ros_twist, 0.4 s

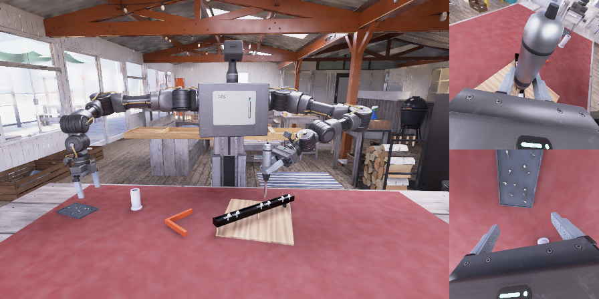R 309 -657 105, 2 10 -99, -99 17 0, 107. L 461 78 221, 23 -85 -48, -97 -26 0, 35. Base. Camera 1359 -188 527, -96 11 -24, 11 99 0

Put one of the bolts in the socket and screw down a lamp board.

right_twist: {linear: {x: -0.029, y: -0.141, z: -0.060}, angular: {x: -0.18, y: 0.08, z: -0.64}}
right_gripper: {position: 0.110}
left_twist: {linear: {x: 0.000, y: 0.000, z: 0.000}, angular: {x: 0.00, y: 0.00, z: 0.00}}
left_gripper: {position: 0.000}
cmd_vel: {linear: {x: 0.000, y: 0.000}, angular: {z: 0.000}}
